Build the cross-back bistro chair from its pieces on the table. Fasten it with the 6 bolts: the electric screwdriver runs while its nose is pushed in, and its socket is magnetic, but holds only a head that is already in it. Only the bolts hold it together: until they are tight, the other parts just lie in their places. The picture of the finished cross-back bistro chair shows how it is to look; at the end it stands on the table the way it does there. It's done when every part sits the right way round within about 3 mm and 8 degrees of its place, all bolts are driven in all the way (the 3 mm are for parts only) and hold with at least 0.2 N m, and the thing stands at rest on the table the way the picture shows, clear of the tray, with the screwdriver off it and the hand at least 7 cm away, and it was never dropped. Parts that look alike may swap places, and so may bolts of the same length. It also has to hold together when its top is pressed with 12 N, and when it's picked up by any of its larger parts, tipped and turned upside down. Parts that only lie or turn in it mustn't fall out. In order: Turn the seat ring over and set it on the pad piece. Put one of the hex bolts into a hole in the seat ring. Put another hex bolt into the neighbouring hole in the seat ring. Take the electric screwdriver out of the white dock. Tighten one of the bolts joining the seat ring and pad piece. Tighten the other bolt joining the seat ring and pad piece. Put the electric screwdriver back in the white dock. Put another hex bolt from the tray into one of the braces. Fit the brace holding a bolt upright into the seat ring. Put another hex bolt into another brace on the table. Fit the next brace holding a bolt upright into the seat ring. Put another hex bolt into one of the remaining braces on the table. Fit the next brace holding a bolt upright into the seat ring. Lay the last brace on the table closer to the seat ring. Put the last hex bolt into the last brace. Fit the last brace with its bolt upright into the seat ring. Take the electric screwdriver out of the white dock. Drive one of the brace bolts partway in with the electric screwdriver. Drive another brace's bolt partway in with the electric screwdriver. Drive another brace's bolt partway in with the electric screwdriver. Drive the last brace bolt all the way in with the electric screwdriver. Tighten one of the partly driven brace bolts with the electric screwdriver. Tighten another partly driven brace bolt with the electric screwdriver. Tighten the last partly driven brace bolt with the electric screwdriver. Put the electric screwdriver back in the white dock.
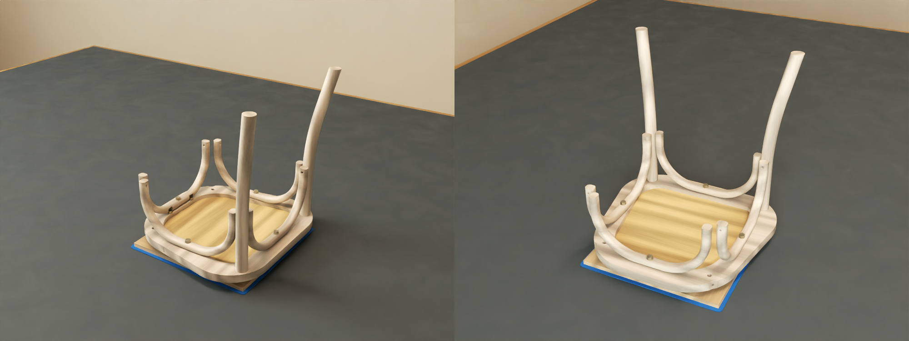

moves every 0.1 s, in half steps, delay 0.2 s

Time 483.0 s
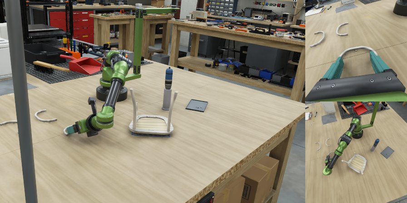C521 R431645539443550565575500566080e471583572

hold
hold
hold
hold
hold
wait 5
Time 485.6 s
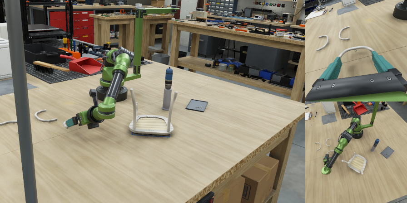C521 R431635540441552561574505567092e473573575

R529414515455494508500
R546430525450496505500
R564452539445498502500
R576474552444500499500
R584490558444502490500
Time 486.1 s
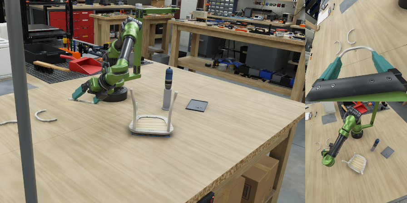C521 R438612544434567533569538561092e480542596

R587498555444504484500
R591500552445506480500
R592500550448506475500
R590500550450508468500
R591500552457508464500
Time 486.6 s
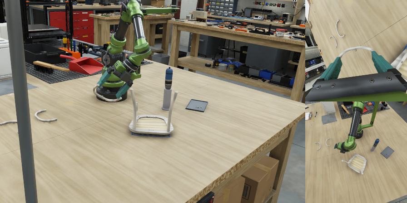C521 R461609558442581493575557533091e475523626

R591500552462508460500
R593504552468508459500
R593508554474508457500
R589512553479508460500
R580518551484508465500
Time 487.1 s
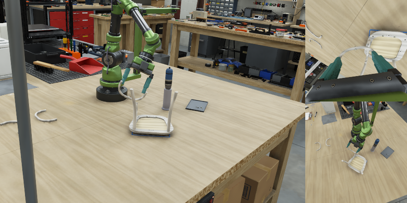C521 R486609572469587462593536508092e459517641

R561530542490506470500
R538546527495504474500
R520554505497502480500
R510554485498502486500
R504544476500502492500
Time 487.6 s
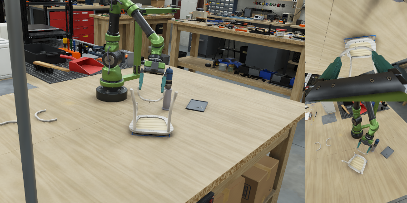C521 R505616584494587451600507500092e457517643

R498532478
R498520484
hold
hold
hold
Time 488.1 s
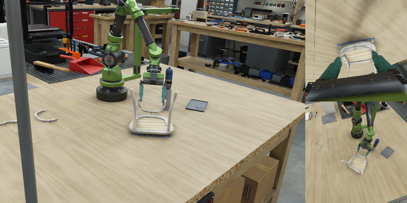C521 R506627579499587450600500498092e467518640

hold
hold
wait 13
R502504493
R507506486
R504506484
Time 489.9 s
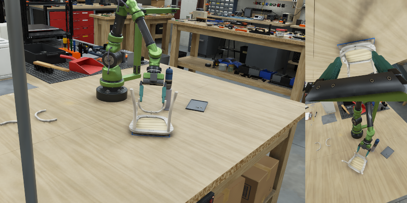C521 R506627579499587450600500499092e467518640

R503506489
R503506495
R502506499
R500504500
hold
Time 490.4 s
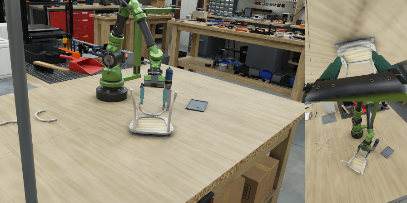C521 R508629576499587450600500498092e471519638

hold
hold
hold
hold
hold
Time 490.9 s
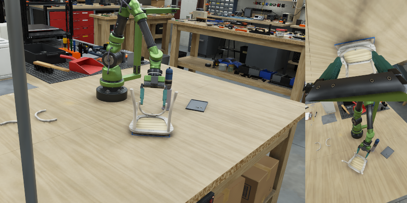C521 R507629576499587450600500498092e471519638

hold
hold
R500502500
R498502501
R498504501
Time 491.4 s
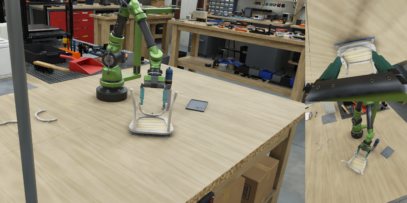C521 R508629576499587450600500498092e471519638

R500506500
hold
R502504499
R502504499
R501506502
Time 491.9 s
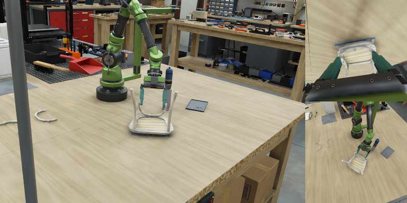C521 R507630576499587450600500498092e472520638

hold
hold
hold
hold
hold
hold
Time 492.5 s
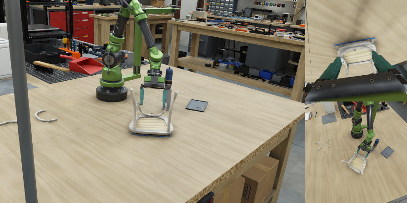C521 R507630576499586450600500498092e472520638

hold
hold
hold
hold
hold
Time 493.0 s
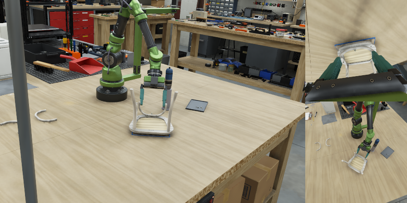C521 R507630576499586449600500498092e472520638

hold
hold
R500504500
R500504500500500500490
hold
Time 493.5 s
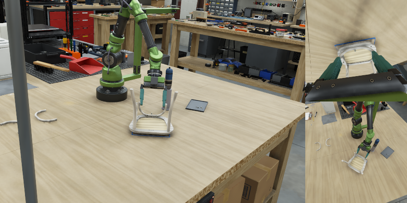C521 R507630576499586450600500498092e472520638

hold
hold
hold
hold
hold
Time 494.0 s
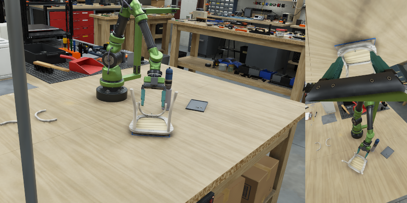C521 R507631576499586450600500498082e472520638

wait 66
R500498500
R499486504
R500470508500500500460
R510452516500496500460
R524436520500494500460
R534422526500490500500
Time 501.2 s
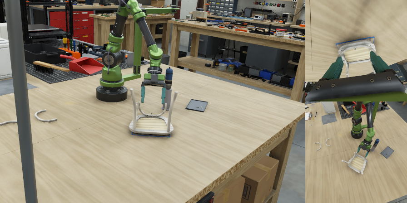C521 R507627577499586450600500498082e469519639

R539416529500488500460
R546418533498486501466
R553424536498484501500
R562442539498484501500
R573464547498484499500
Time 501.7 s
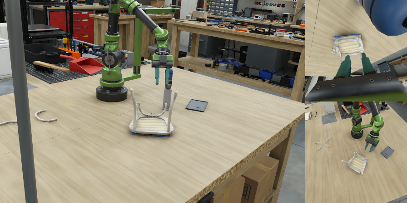C521 R518604586505586449600500510027e455517644

R580482551498482499500
R583494554498480501500
R585498556498480501500
R587498555498480499500
R580514551498482499500
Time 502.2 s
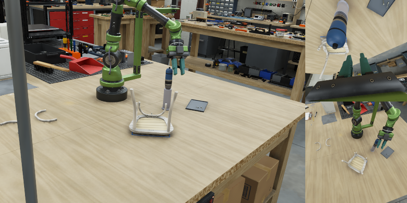C521 R539597599513585449596501527025e460517645

R569538548498482499500
R560562540499480498500e557516512
R552578534499482498500
R543586530498484499500
R536588528499484498500
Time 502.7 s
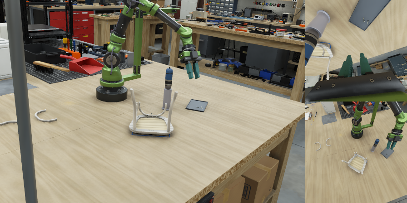C521 R557605611522584450591501542025e476520646

R531586523499486498500
R526584520499488498500
R519574516499492498500
R511560510499496498500
R505546505
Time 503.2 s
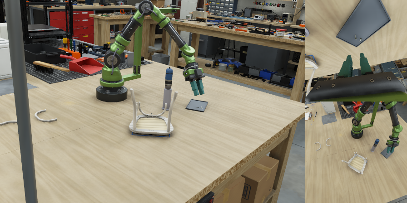C521 R568630619530583453584500554025e493528649

R502536501
R502520499
hold
R500500500
hold
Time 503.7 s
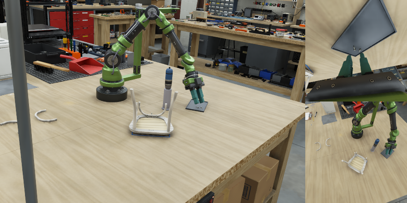C521 R569640620531583453584500555025e501534652

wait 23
R500502500500500500490
R501508498
R501516496
R501518496
R501516498
R504512499
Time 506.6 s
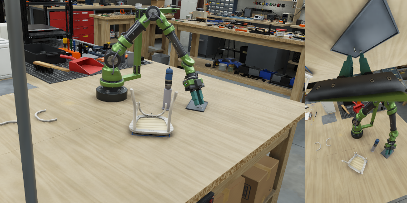C521 R569642619531583453584500555016e502535653

R504508499
hold
R500502500
R498502501500500500485
hold
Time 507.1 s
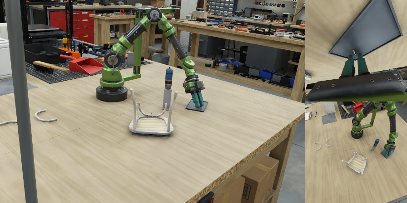C521 R570645619531583453584500555015e504537653

R500500500
hold
hold
hold
hold
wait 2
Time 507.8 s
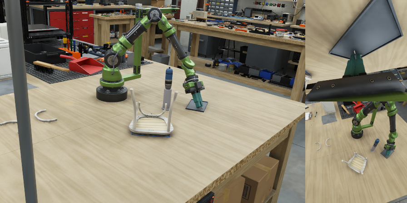C521 R570645619531583453584500555005e504537653

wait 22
R500498500
R499484498
R497464497502502501500
R483450482504512499500
R468442465508522498500
R452436451510530497500
R441432443510534497500
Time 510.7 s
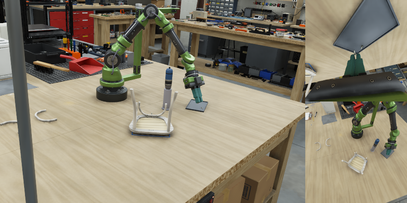C521 R567637616529584453587498550005e499533651

R438432438512540497500
R439434436513544494500
R440436437513548494500
R439438442511550495500
R440440439511552495500
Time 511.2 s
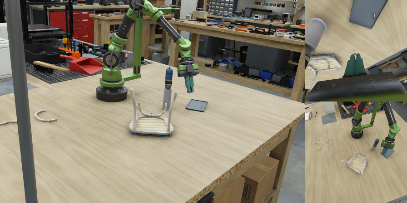C521 R551618600516588455598490515005e483523643

R439442436513556494500
R432450438512558493500
R424458440511560493500
R421468438511562493500
R419478437511564493500
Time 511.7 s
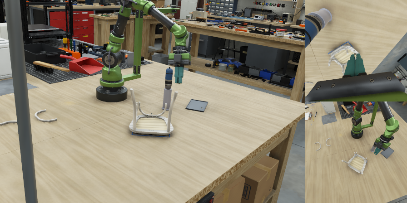C521 R533603583499593462591485462005e472519640

R419488439511564493500
R419494445511564493500
R420498447509564494500
R422500448509564495500
R423500450507564496500
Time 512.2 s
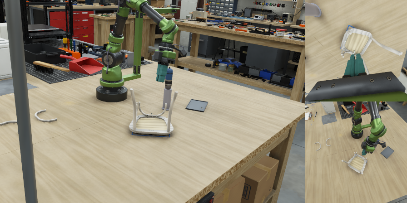C521 R511598567487596477552487415005e469519636

R421498453507564496500
R419498460507564496500
R417500468507564496500
R413502476507564496500
R411502478507564496500
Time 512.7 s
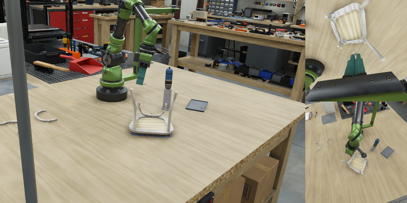C521 R491598556482598493499492400005e472521629

R410502483506564498500
R410500487506564498500
R409500493508564498500
R409502500508566498500
R405502503508564500500
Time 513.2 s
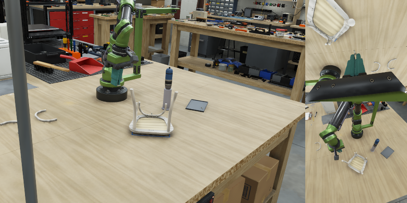C521 R464598550487599511436500423005e471524621

R402502504510564499500
R400510506510564499500
R401518510510564499500
R402530514510562499500
R403540518510560499500
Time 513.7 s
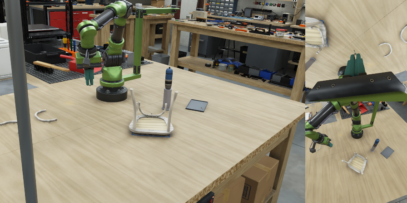C521 R438600551500597524403506475005e467528609

R411552522511558501500
R422560525511556501500
R431566529510554499500
R436570532510552499500
R435574534510548499500
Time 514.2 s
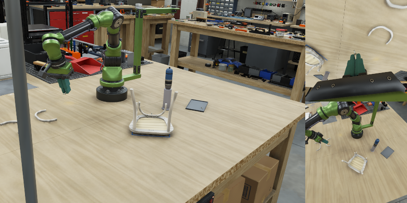C521 R414613557516594530405506532005e458537594

R434576532508544500500
R436574532508540500500
R440572531508534500500
R448562524506528500500
R459550517504522501500
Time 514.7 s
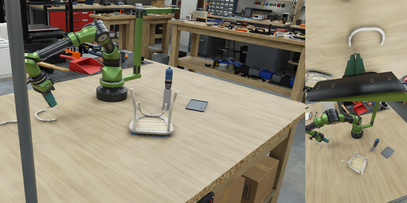C521 R396634566531591529428502569005e445551582

R472540505502512499500e475544484
R485532498502504499500
R495518495
hold
hold
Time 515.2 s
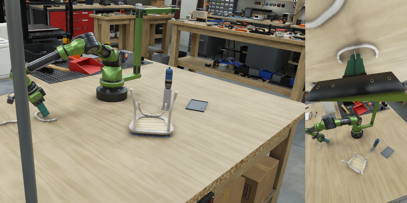C521 R388646569535590528438500578005e435563577

R500500500500502500500
hold
R500500500500500500500
hold
hold
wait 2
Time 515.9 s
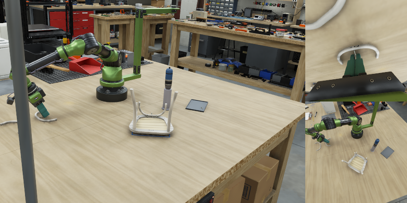C521 R388646568535590527438500579005e435564577

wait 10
R494500502497500505500
R489500499492500510500
R491500498492500508500
R493500498
R496498499501500498500
R498498499505500495500
R498498499506500492500
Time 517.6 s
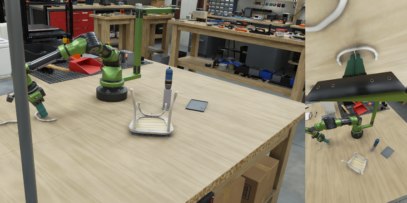C521 R386646568530592523438500579005e437563577

R498498499506500492500e486520495
R497498497506500492500
R497500497507500494500e488522495
R497500497503500495500
R497498497501500498500e495516495
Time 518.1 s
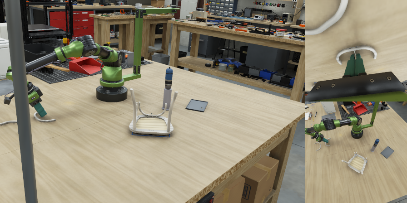C521 R385645568536589528438500579005e433566577

R497500497
hold
hold
hold
hold
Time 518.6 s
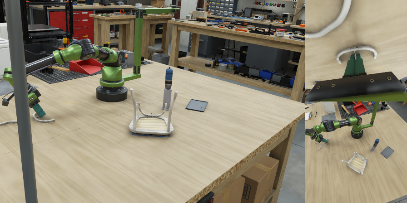C521 R384645567538588530438500579005e431570576

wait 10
R501500502
R503500503e505506497
R502500501497500503500
R499502498494500508500e525506491
R497502497492500508500
R496500499
R496498499500500500500
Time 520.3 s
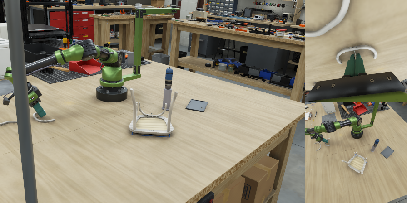C521 R385645567536589528438500579005e435570575

R496500499505500497500
R496500499506500492500
R495498497508500492500
R497498497508500492500
R497500497506500492500e480518501
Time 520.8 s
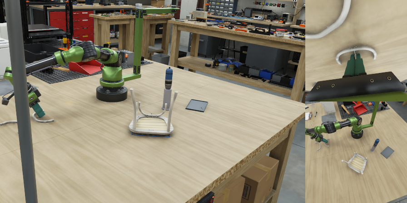C521 R384645567536589529438500579005e433572575

R495500497504500493500
R495500497e489516499
R497500497
hold
hold
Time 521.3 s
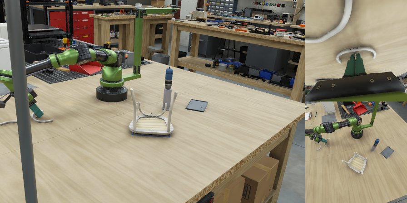C521 R382645566542585533438500579005e428576575

hold
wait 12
R505500503
R505500505
R501502502494500510500
R495504497486500518500
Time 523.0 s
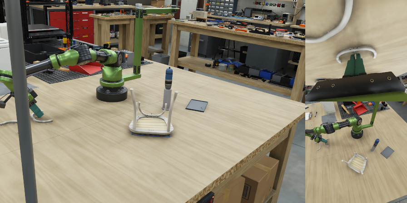C521 R383645566542585533438500579005e428576575

R495502495489500513500
hold
R498500499503500497500
R498500499508500492500
R498500499508500490500
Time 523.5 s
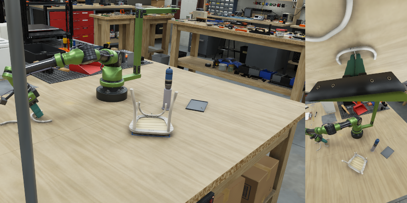C521 R382645565535590528438500579005e434574574

R498498499508500490500
R498498499508500490500
R496500499506500492500e478520504
R495500497505500495500e487526499
R495500497e495526497
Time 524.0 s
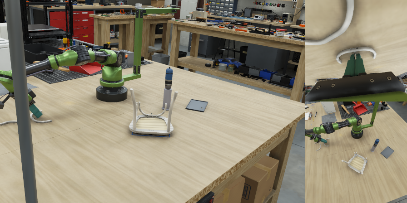C521 R381645565543584534438500579005e426577575

R502502501498500501500e502492501
hold
hold
hold
hold
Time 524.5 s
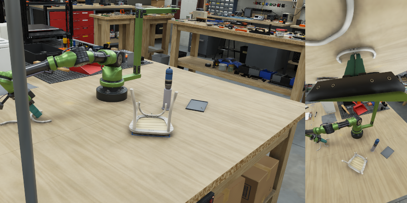C521 R381645565544583534438500578005e425578575

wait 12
R498502501499500502500
R495504497496500507500
R495502497499500502500e503510497
R498500501505500495500e489520499
R497496503506500492500e485538498
R496498501506500492500e490554494
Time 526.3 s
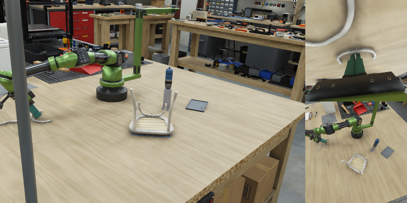C521 R381645564543584534438500578005e426579575

R497500497505500495500e493554496
Re496542499
R499502496e498524499
hold
hold
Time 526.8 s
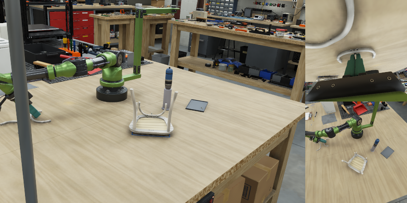C521 R380645564547580537438500578005e424589574

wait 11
R500500500500500500514
R500500500500500500508
hold
hold
hold
hold
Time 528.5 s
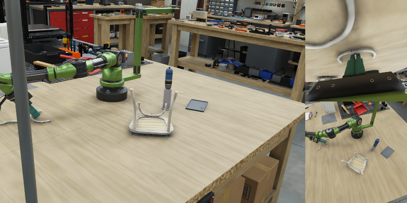C521 R380645564546580537438500578005e424591574

hold
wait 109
R503496503
R506484509497496497500
R506474515494486493540e512462499
R500472525487470491540e511450501
